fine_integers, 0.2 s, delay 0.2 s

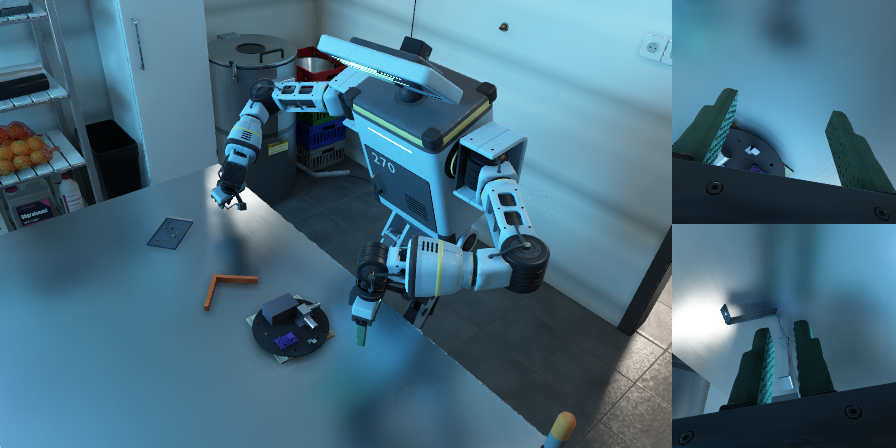R 400 -506 28, -7 -52 -85, 98 14 -16, 17. L 478 300 152, -1 0 -100, 86 50 -1, 69. Base. Camera 1128 898 1113, -53 -60 -60, -77 64 5
40024,-50622,2801,17777,21325,-6587,1729,47848,29981,15220,-15643,-27197,70,6938,0,0,0

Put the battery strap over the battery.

39973,-51151,1911,17767,21332,-6572,1729,47851,29981,15217,-15641,-27196,71,6938,1,1,0
